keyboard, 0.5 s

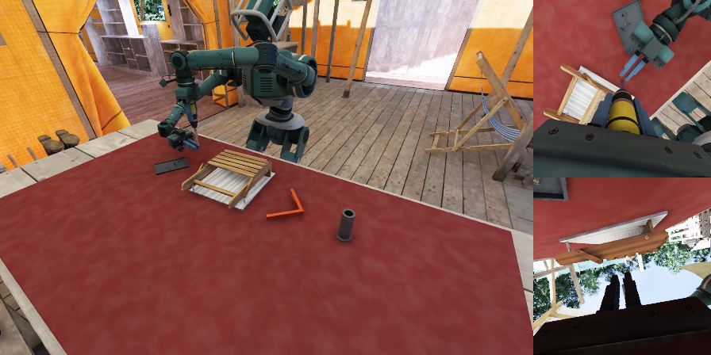R -328 490 949, 81 18 -56, 57 2 82, 10. L -309 345 939, -1 100 0, 17 1 99, 34. Base. Camera 598, -1 57 82, 100 2 0

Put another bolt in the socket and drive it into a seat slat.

R> a33 f11 w3 k13 q9 j27 L> d78 f3 s27 q5 x34
